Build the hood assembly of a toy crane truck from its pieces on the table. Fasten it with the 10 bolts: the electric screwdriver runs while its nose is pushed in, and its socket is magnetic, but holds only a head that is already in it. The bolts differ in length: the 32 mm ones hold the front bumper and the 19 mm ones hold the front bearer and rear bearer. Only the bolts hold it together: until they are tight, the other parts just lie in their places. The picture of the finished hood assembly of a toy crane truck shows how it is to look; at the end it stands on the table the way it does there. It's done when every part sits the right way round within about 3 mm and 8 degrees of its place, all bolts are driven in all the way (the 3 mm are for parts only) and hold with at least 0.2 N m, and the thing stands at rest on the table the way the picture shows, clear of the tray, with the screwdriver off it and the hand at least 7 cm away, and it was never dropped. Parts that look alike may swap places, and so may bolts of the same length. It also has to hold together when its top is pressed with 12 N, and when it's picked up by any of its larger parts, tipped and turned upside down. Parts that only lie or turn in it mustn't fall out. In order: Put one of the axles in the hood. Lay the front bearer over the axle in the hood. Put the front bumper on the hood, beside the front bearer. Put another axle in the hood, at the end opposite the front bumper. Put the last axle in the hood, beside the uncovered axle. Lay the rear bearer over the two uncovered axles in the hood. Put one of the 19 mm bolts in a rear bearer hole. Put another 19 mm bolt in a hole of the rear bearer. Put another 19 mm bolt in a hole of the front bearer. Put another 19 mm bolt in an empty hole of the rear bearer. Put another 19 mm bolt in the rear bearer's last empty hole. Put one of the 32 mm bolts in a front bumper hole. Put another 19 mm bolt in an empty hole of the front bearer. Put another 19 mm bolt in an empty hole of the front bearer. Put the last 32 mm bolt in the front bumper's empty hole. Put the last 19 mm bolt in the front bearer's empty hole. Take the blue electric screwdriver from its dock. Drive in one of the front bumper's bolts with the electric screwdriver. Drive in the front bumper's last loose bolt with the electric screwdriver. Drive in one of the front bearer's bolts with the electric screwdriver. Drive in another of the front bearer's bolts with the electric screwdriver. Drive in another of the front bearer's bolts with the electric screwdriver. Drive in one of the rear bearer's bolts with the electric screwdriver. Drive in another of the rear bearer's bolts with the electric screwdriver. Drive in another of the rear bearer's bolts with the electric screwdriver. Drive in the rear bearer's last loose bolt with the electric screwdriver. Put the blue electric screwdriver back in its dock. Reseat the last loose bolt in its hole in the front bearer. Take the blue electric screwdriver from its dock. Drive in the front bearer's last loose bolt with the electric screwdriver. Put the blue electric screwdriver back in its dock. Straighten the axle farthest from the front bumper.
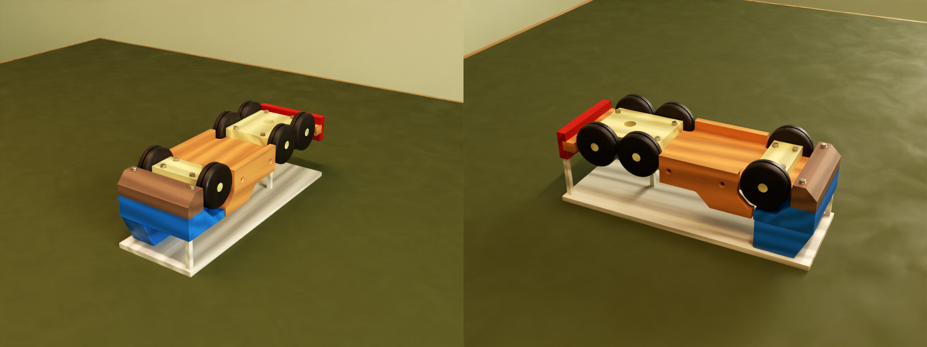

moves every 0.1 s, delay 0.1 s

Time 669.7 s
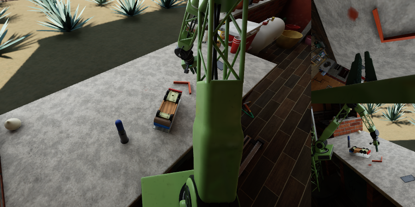C547 R572648468552583520417543535010e539502386 E492548

R529510547515513500500
R529511546515513500500
R529512546515513500500
R529515545515512501500
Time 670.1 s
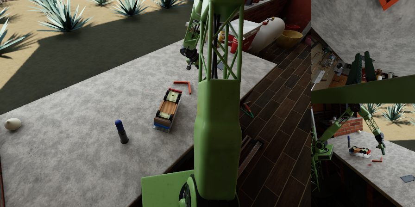C547 R583651486555579526425534557010e546514397 E492548

R527518545515512501500
R527519544515511501500
R526523543514510501500
R523527539513509501500
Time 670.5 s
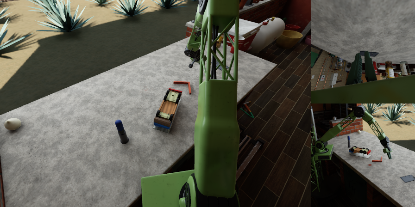C547 R597660507559574533438516577010e552528409 E492548

R519531532510508501500
R514531522506505501500
R508527514504503500500
R503519507
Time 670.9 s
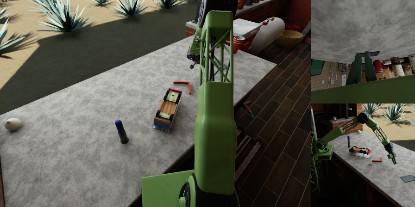C547 R603673518561571534445507583010e556542418 E492548

R501512502
R500504500500500500500
hold
hold
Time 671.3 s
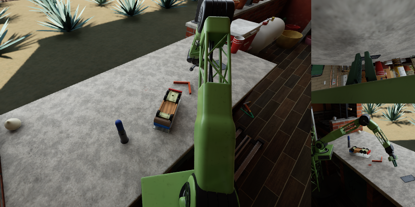C547 R604676518561571534446506584010e556545419 E492548

hold
hold
B500500497
B500500486
B500500472
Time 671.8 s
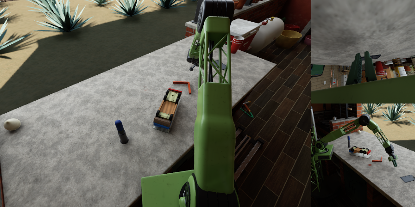C547 R604675518561571534445507584010e556545419 E492548

B500500466
B500500474
hold
R499500500
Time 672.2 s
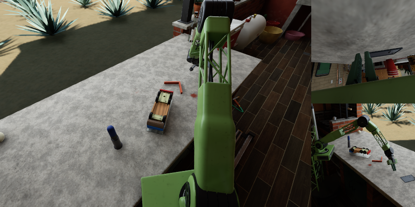C547 R603676518561571535445506584010e556545419 E492548

hold
hold
hold
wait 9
R501500504
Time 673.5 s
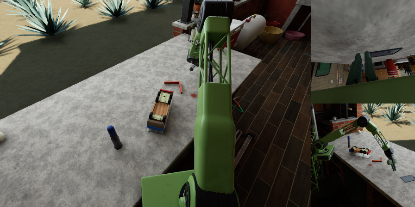C547 R604676518561571534445506584010e556545419 E492548

R502500508501500500500
R504501516503500500500
R505501524504500499500
R507502535505500499500
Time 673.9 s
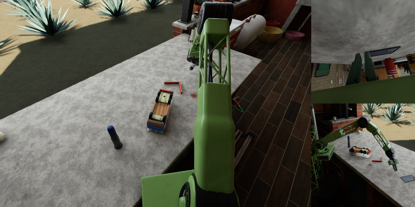C547 R605676525562570537446504584010e557549422 E492548

R508501543507501499500
R510501547508501499500
R511501549509500499500
R512501548509500499500
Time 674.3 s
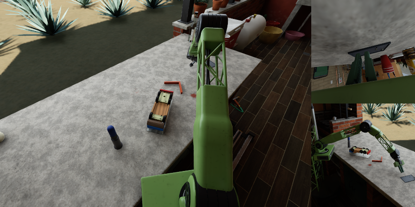C547 R610676548563564544447494585010e559563428 E492548

R511501546509500498500
R509501539509500498500
R507500531507499499500
R505499521505499499500
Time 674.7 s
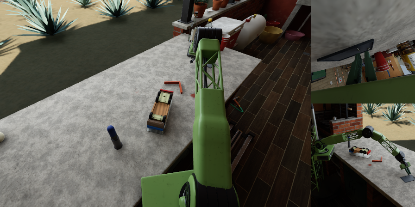C547 R613677562564559550447487584010e560577434 E492548

R504500513504500499500
R502500506
R501500502
hold
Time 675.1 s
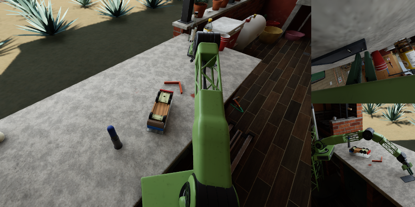C547 R614677566564557552447484583010e560581435 E492548

hold
R500500500
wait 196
R501500500
R503501501
R506502503500501500500
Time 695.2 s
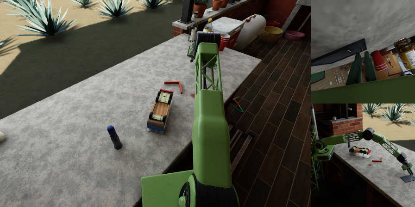C547 R614677566564556552447484583010e561581435 E492548

R510503506500502500500
R512503508500503500500
R511503507500503500500
R508503505
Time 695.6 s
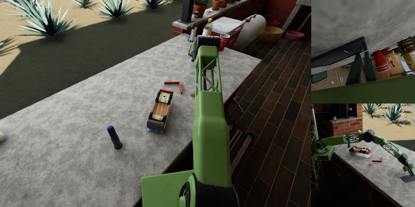C547 R619678569566557549450484585010e563588436 E492548

R504505503
R501505501
R500505500
R500503500
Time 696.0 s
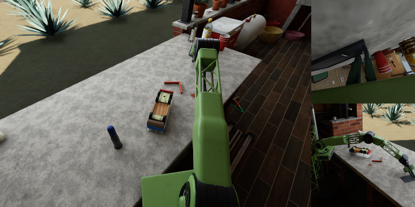C547 R620680569566557549450484585010e563590437 E492548

R500502500
R500501500500500500490
hold
hold
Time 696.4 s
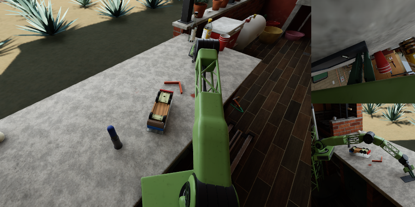C547 R620681570566556549450484585006e564591437 E492548

hold
hold
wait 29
R500497500
R500493500
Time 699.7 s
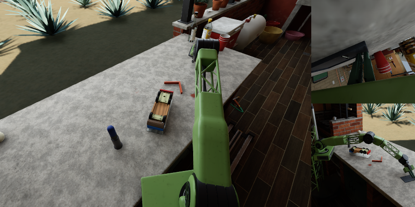C547 R620681569566556549450484585006e563590437 E492548

R500485500
R500478499
R499476493499500500500
R497479485497500501500
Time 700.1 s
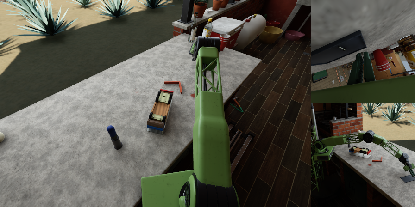C547 R620673569566556549450484585006e563583435 E492548

R493485472495500501500
R489491459492500501500
R487497452490500501500
R487501448489500502500
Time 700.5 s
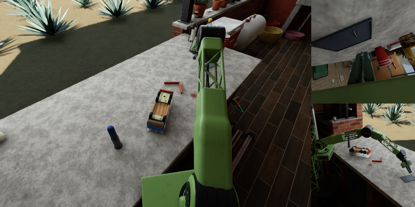C547 R616668555566561545450491586006e561565429 E492548

R487502447489500502500
R488501447490501502500
R489501453491501502500
R491500462493500502500
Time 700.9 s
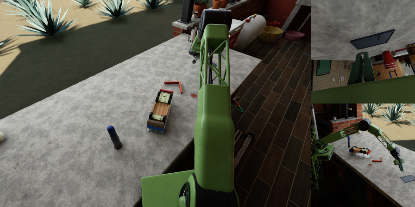C547 R611668530564569535449503586006e559549421 E492548

R494500473495500501500
R497500483
R498500492498501500500
hold
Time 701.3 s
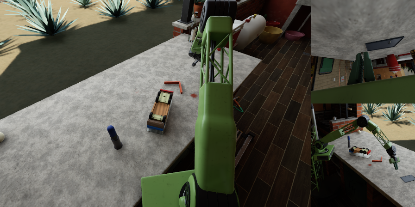C547 R609668522564571531450507586006e558543418 E492548

R500500500
hold
hold
hold
B497504507
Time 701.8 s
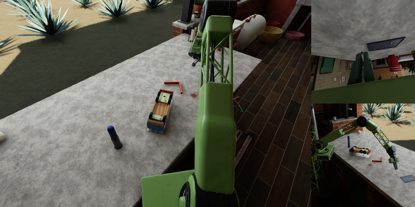C547 R609668522564571531450508586006e558544418 E492548

B491512523
B484520538
B482524544
B486521536
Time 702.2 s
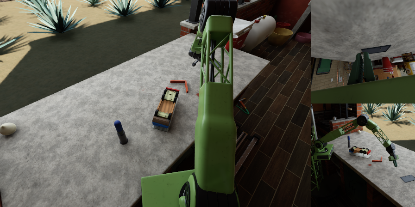C547 R609667522564571531450508586006e558544419 E492548

B493511519
hold
hold
hold
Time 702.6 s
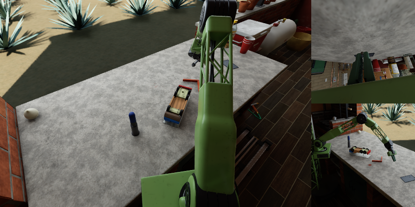C547 R609668522564571531450508586006e558544418 E492548

hold
hold
hold
hold
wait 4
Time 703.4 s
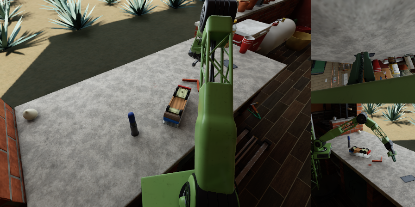C547 R609668522564571531450508586006e558544418 E492548

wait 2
R500499500
R500495499
R499489498500499500500
R495481493499498500500
R490476486496497499500
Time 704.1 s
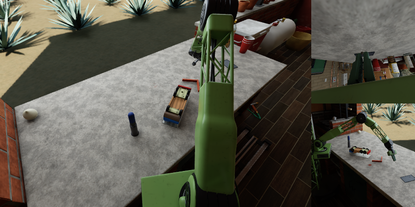C547 R608663520563571531449508585006e558539416 E492548

R483472477493494499500
R477473469490492499500
R473476463487490499500
R470480460485489499500
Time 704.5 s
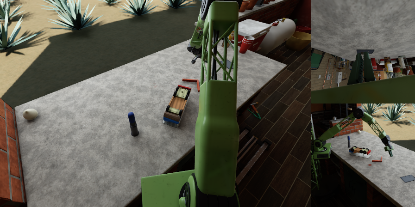C547 R599652508561574529439521577006e552525406 E492548

R469483457484489499500
R468485456484488500500
R468488456484487500500
R469489455484487500500
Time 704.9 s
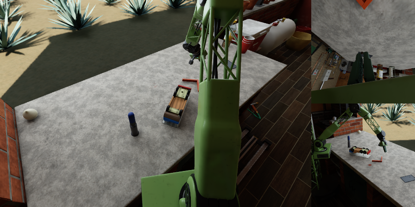C547 R584644486557579522425539554006e545511394 E492548

R468491455484487500500
R467493455484487500500
R467494455484486501500
R467495454484485501500
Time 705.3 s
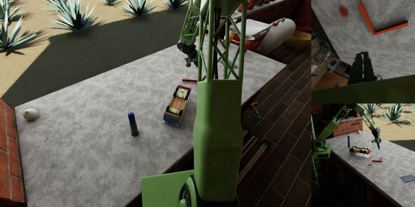C547 R571641469554583516418548531006e538500383 E492548

R467495454484485501500
R466496455484485501500
R467497455485485501500
R467498454485484502500
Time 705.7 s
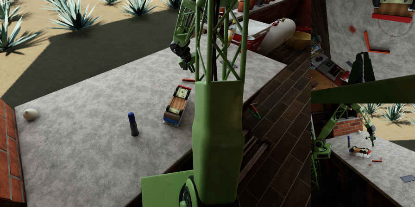C547 R556639446550586509414551496006e531492373 E492548

R467499454484484502500
R467499454484484502500
R467500454484483502500
R467500454485483502500
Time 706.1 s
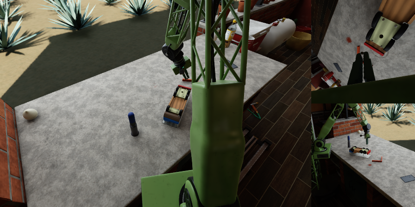C547 R542638426547588502418544463006e524486363 E492548

R466502455485482502500
R466503454484482503500
R467504454484482503500
R467505455484481503500
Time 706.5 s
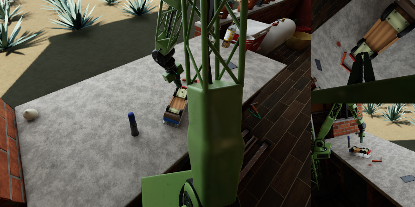C547 R527639406545589495432530433006e516483355 E492548

R467507455484481503500
R469509455483481502500
R471512458484482502500
R474515465485485501500
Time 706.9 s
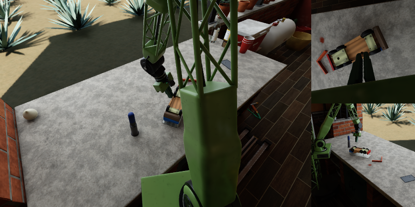C547 R515644387545588487453511412006e506482351 E492548

R482518475487489500500
R489519484491493500500
R495518492495497500500
R498515497497499500500
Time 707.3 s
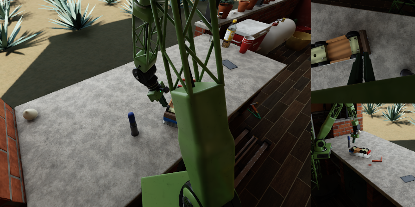C547 R511651381547586481462501408006e498487357 E492548

R500511499
R500506500
hold
hold
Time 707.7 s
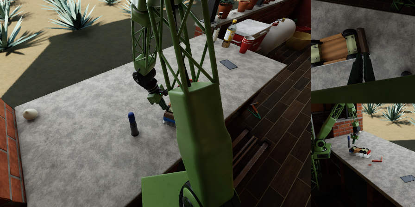C547 R511654381547586480462500408006e497490360 E492548

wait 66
R500501499
R500502499500500499500
R500502500
R500502500
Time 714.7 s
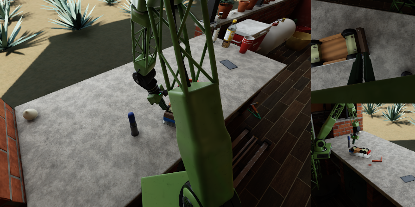C547 R511654381548585480462500408006e496490360 E492548

R500502500
hold
hold
hold
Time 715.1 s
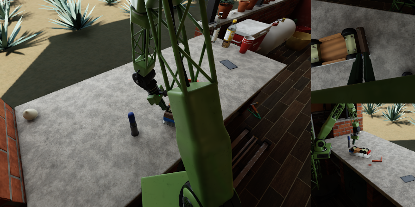C547 R511655381548585480462500408006e496491361 E492548

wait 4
R501501500501500499500
hold
hold
hold
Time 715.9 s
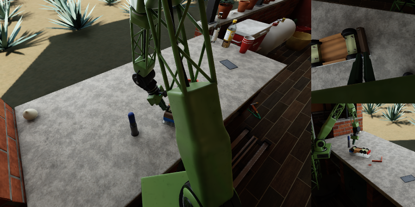C547 R511655381549585481462501408006e496491361 E492548

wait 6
R500501500
R500502500
hold
hold
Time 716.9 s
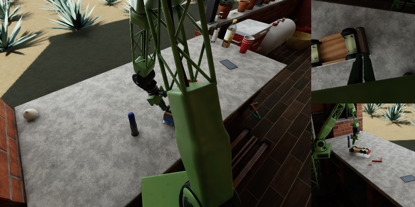C547 R511656381549585481462501408006e495491361 E492548

R500501500
hold
hold
R500500500
R500501500
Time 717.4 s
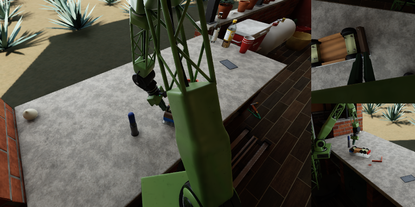C547 R511656381549585481462501408006e495492362 E492548

hold
R500501500
R500501500
R500502500
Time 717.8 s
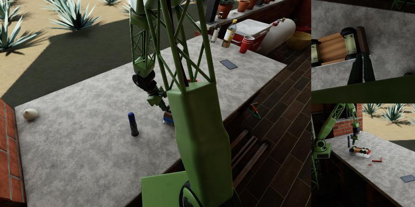C547 R511656381549585481462501408006e495492362 E492548

hold
hold
R500501500
hold
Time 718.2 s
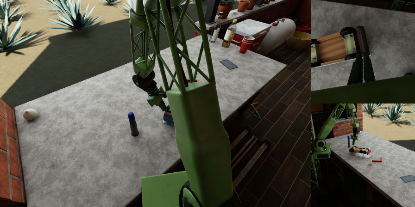C547 R511657381549585481462501408006e495492363 E492548

R500501500
R500501500
hold
R500501500
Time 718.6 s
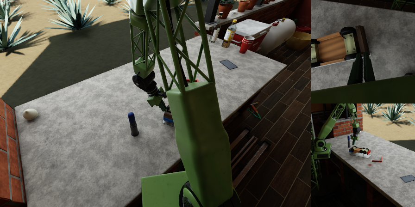C547 R511657381549585481462501408006e495493363 E492548

R500501500
R500502500
hold
hold
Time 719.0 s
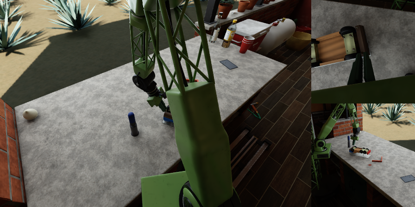C547 R511658381549585481462501408006e494493363 E492548

R500501500
hold
hold
hold
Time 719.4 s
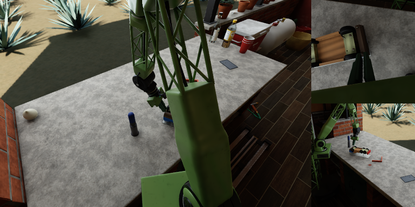C547 R511658381549585481462501408006e494493364 E492548

hold
hold
hold
R500501500
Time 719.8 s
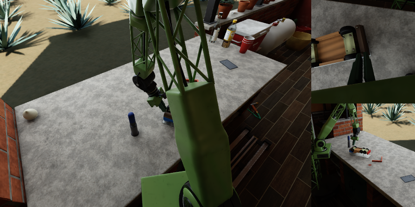C547 R511658381549585481462501408006e494493364 E492548

hold
R500501500
R500501500
R500502500
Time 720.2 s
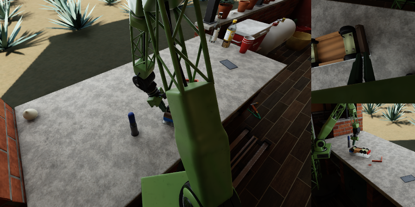C547 R511659381549585481462502408006e494493364 E492548

hold
hold
R500501500
hold
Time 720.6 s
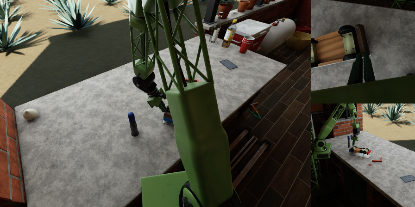C547 R511659381549585481462502408006e494494365 E492548

R500501500
R500501500
R500502500
hold
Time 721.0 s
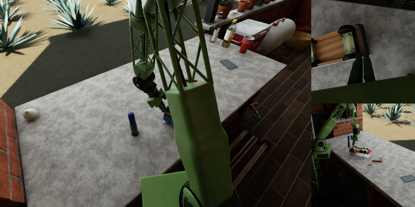C547 R511660381549585481462501408006e494494365 E492548

hold
hold
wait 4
R500500500500500500514
R500500500500500500505
